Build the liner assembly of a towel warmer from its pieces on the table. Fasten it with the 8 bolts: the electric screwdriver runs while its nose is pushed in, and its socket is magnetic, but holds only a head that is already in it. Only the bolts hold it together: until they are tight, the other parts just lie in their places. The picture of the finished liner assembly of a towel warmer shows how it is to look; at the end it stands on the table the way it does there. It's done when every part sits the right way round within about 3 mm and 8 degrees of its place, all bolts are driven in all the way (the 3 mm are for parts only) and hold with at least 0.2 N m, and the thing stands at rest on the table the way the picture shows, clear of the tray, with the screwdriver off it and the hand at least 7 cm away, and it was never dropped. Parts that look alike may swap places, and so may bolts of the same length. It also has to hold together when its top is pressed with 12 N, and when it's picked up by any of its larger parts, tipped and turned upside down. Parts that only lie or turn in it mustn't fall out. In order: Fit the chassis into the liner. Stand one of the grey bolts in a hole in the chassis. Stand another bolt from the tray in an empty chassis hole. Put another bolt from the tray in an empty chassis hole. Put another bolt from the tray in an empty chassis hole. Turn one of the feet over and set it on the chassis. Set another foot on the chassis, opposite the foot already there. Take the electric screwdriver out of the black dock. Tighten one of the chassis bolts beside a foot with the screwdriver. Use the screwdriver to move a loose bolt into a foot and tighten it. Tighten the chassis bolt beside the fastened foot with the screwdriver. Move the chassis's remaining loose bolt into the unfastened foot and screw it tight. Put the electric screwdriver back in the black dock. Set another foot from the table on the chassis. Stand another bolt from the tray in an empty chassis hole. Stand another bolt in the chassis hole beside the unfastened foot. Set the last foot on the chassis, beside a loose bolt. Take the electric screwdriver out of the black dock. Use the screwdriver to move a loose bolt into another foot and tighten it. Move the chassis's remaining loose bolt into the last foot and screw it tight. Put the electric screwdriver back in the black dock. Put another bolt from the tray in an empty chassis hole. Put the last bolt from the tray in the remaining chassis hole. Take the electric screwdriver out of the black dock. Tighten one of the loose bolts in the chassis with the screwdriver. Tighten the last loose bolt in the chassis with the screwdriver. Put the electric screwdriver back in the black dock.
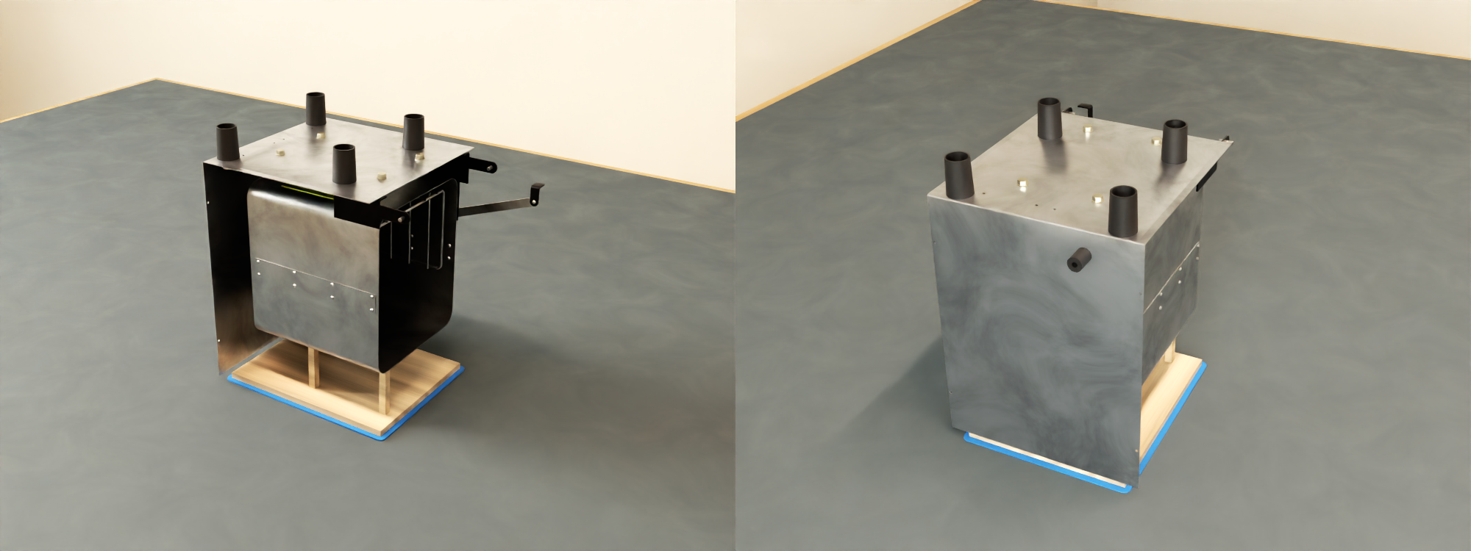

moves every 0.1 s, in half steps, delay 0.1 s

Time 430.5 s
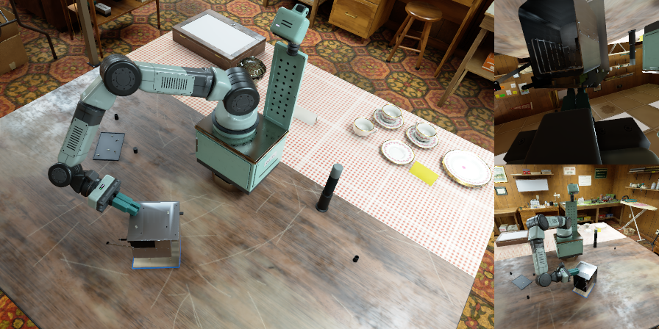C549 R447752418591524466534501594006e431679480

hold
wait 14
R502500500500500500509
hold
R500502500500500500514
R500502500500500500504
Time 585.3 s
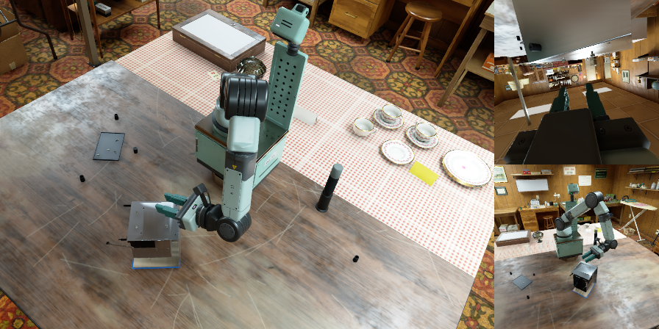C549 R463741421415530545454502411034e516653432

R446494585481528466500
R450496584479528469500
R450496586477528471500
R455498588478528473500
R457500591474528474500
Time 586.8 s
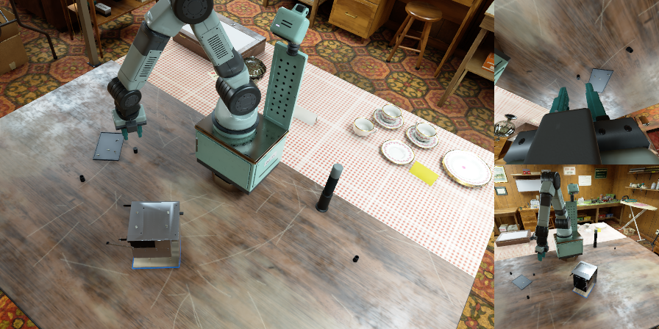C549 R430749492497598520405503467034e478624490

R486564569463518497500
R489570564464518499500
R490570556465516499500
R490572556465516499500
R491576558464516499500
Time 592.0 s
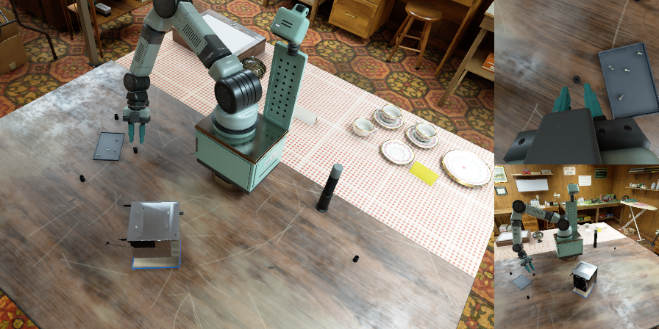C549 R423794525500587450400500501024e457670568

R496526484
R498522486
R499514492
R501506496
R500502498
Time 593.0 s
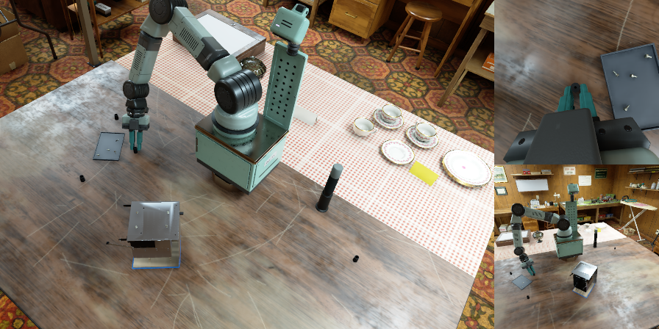C549 R422800522500587450400500501015e454675567

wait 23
R500496500508500501500
R500492500516500500500
R502492500530500498500
R502494500542500498500
R500496500548500499500
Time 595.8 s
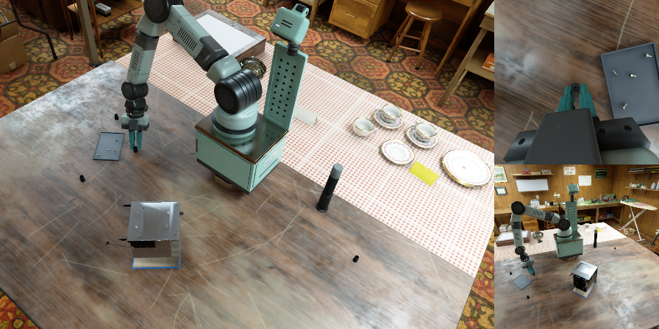C549 R423798522500592461400500501015e450669559

R498496500548500499500
R498494500548500499500
R500496500548500499500
R500498500546500499500
R500498500548500499500
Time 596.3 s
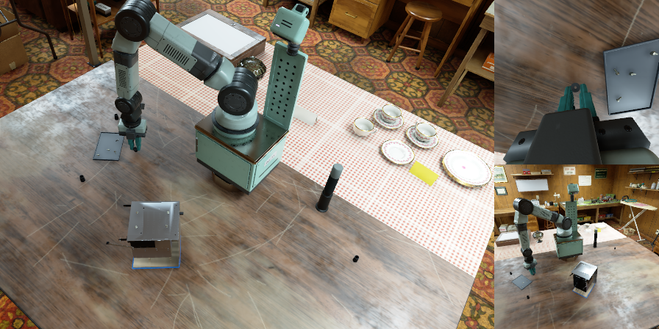C549 R423797522500600504400500501015e437659514

R500498500548500499500
R498496498548500499500e527566306
R498500498554500498500
R500502500558500497500
R500502498557498500500
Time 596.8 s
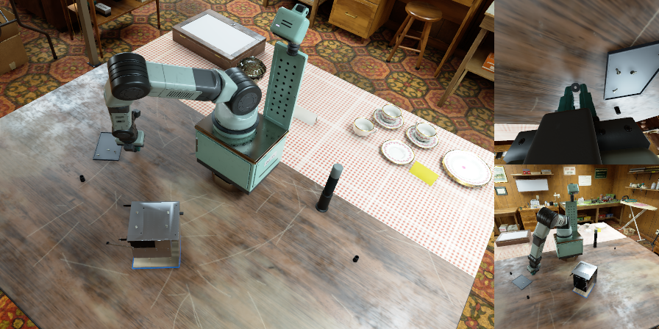C549 R423797521501588547400501501015e443673461

R499502496548498499500
R500500498538500498500
R500502498530500499500
R500504500522500501500
R500504500516500500500
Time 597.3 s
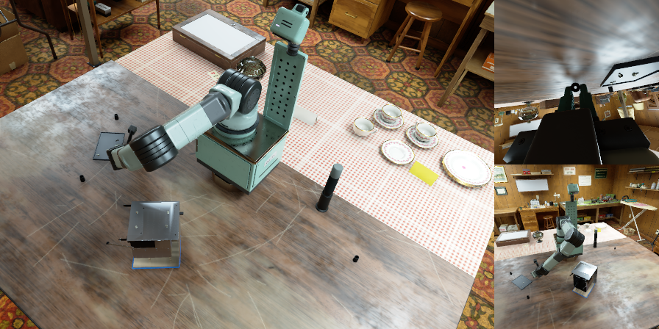C549 R422797521501562579400500501015e461703432

R500504498512500500500
R500502500510500499500
R500502500
hold
hold
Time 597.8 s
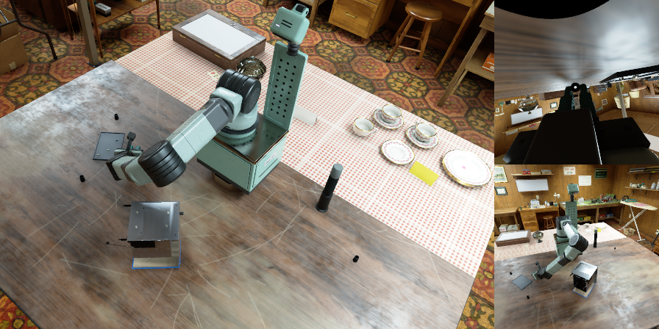C549 R422798521501553585400500501015e465711429

R502500502
hold
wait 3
R500500500500500500515
R500500500500500500509
hold
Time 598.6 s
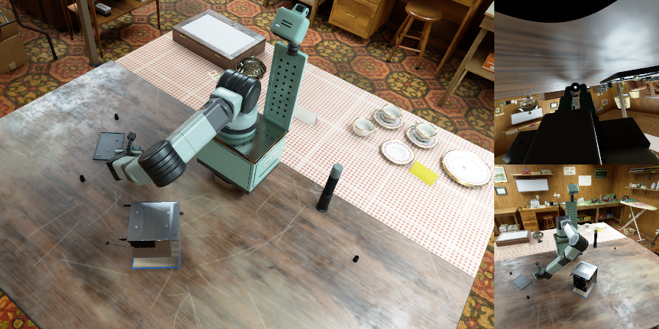C549 R423798521501553585400500501015e465711429

hold
hold
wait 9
R500500500496500501500
R500500502490500501500
R500502502480500501500
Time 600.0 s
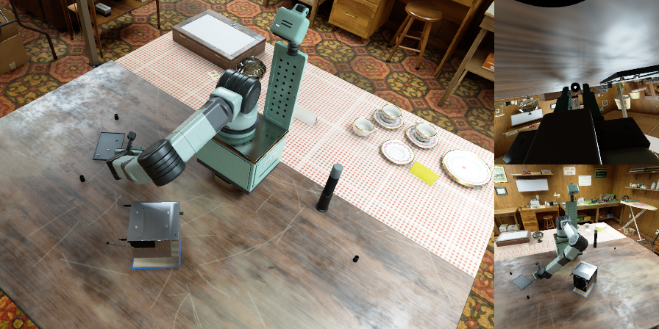C549 R423798521501555584400500501024e465711430

R499502504470500501500
R499502506460500500500
R501502506450500502500
R501504506446500502500
R501504504445500500500
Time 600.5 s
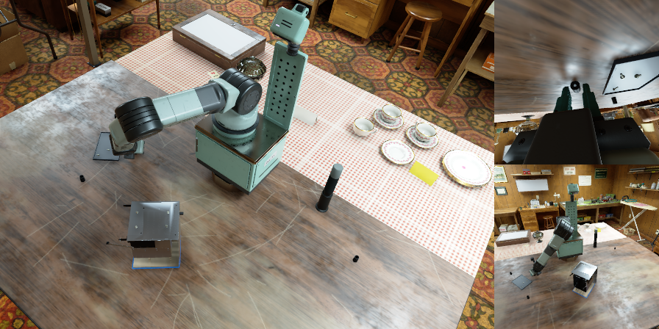C549 R423799522501581559400500501024e450687445

R501504504448500502500
R499504504452500501500
R498504502456500501500
R500506500460500500500
R500506502466500501500
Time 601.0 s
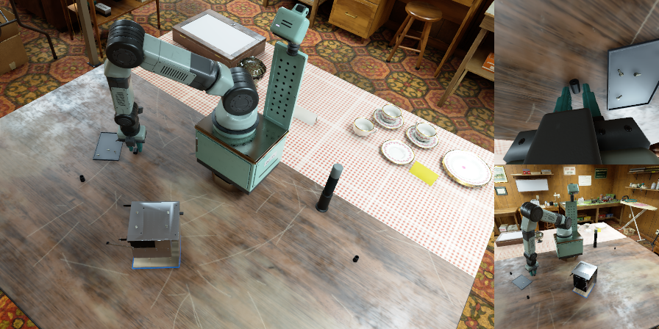C549 R422800523500598518400500500024e435664493

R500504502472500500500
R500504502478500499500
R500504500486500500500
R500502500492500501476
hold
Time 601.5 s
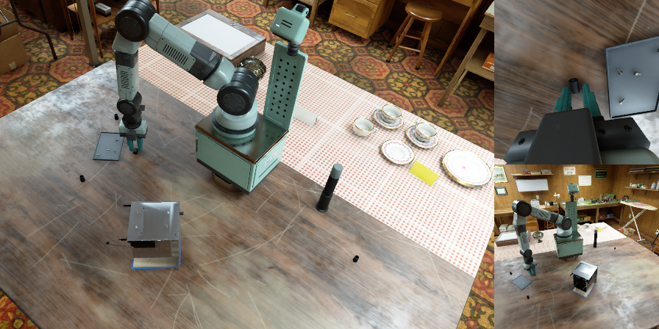C549 R422801523500600497400500500024e437662523

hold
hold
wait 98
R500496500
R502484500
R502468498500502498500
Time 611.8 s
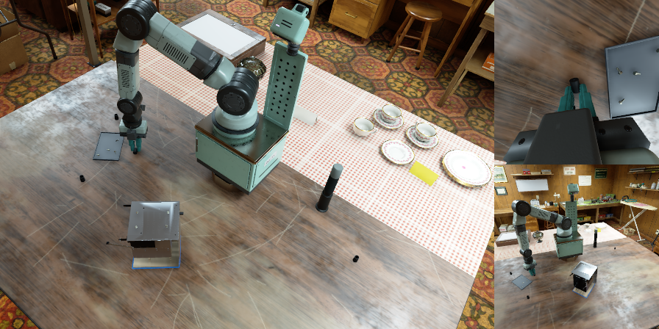C549 R422800523500600497400500500014e437661525

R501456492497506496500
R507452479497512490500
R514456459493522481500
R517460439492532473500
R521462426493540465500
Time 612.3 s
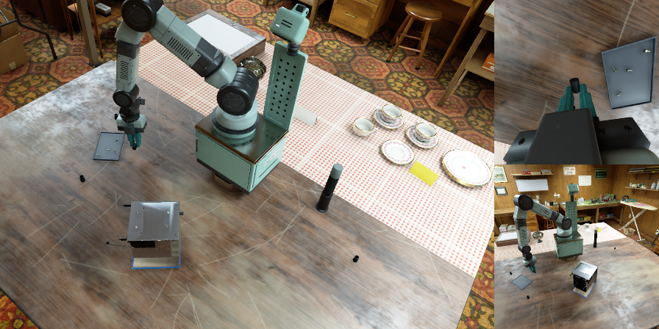C549 R424789518507600494401508510014e442653523

R524460416494546460500
R523458412496548458500
R525458409497546456500
R525458411501544453500
R525458411505542453500
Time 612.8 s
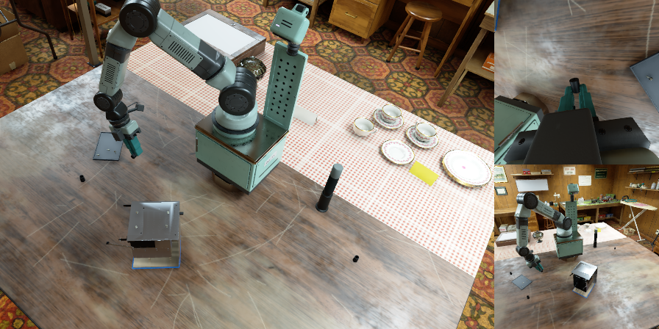C549 R431778496537591481422541548014e442650510

R527458411507542452500
R527458413509540450500
R525458413512536448500
R523456414515534449500
R523456412516532447500
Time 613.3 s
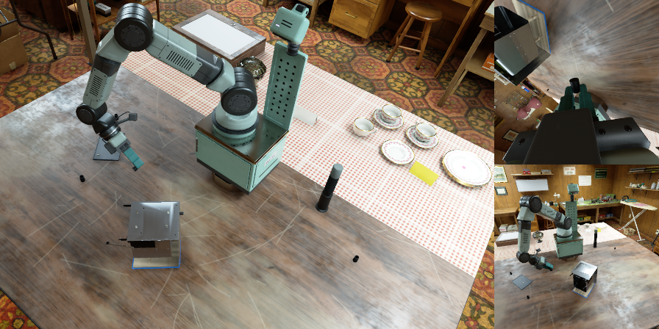C549 R438766472565570469470560574014e440655498

R522456416518528447500
R521454412522526444500
R519454414522522446500
R520454416524518446500
R522454416526516444500
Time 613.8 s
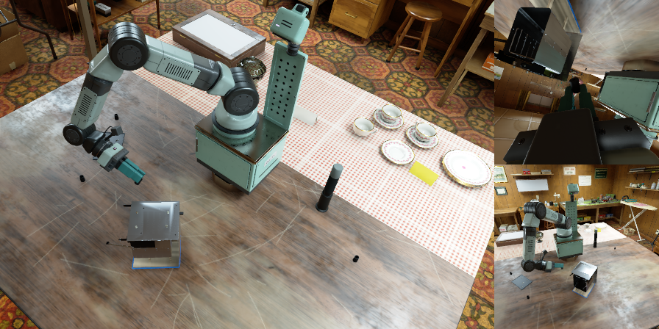C549 R445754448583539461519546587014e437662487

R520456418524512446500
R515462427523508452500
R513470437520506459500
R511484450515504467500
R506508471509502478500
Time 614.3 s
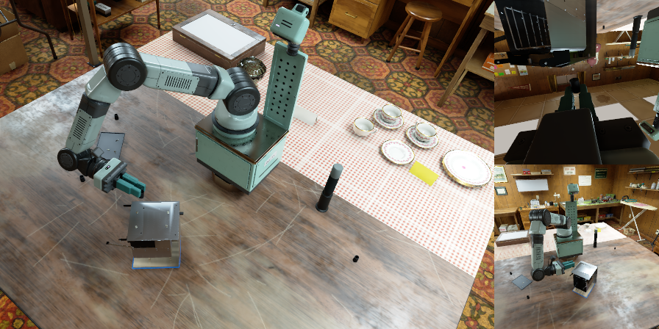C549 R450742426591506458541507591014e436672475

R504522483504500487500
R501520494
R502512498
hold
hold
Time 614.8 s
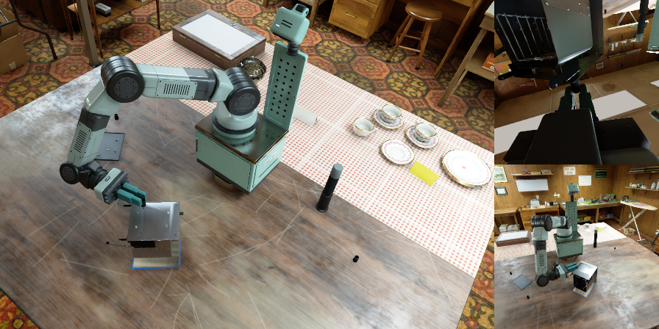C549 R451746423591500458542500591014e434678473

hold
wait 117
R498504500502500500500
R498510500
R500514500
R500516500
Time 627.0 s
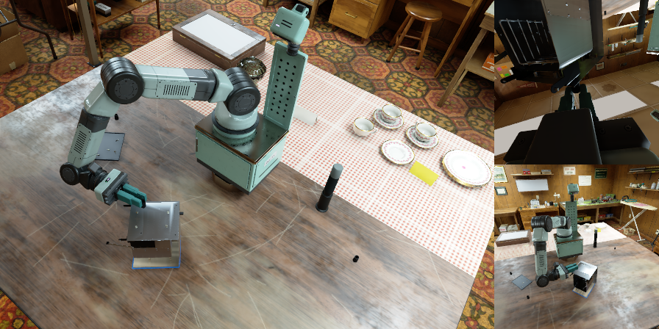C549 R451747423591500458542500591014e434679473

R498514500
R500510500
R500506500
hold
hold
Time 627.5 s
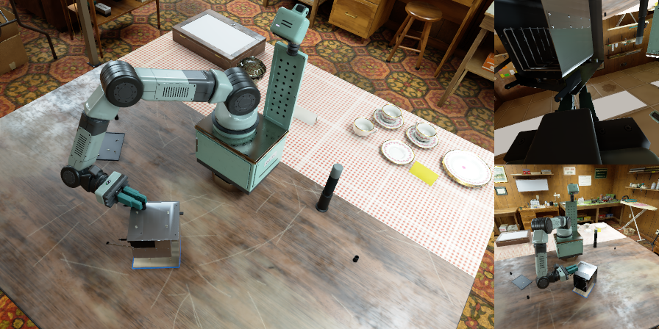C549 R451750423591499458542500591014e433681473

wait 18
R500502500500500502515
R500502500500500502512
hold
hold
hold
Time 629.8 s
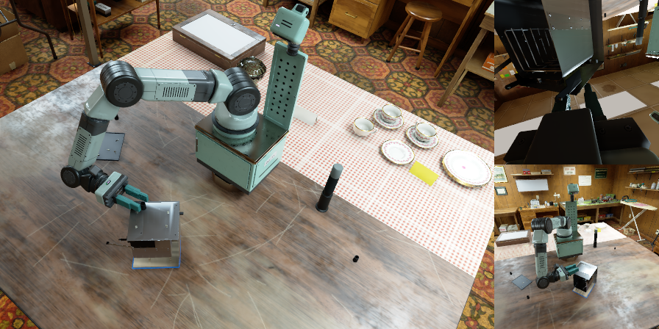C549 R451750423591500458542500591026e433681473

hold
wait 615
R498492502
R496478503
R492466503
R485456508500500498508e502474524
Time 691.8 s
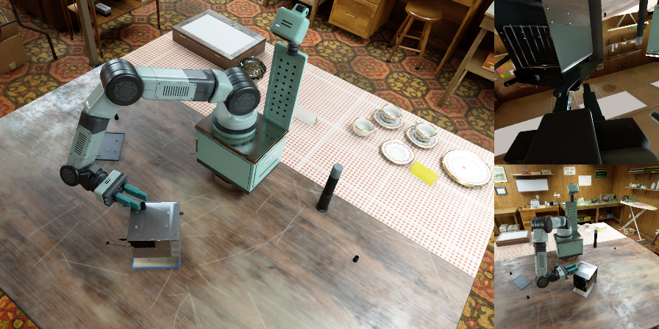C549 R450747423591500458542500591026e434678473

R476464516501500504500
R469484521498500514500
R462508530496498527500
R457532539494496537500
R451546548493494548500
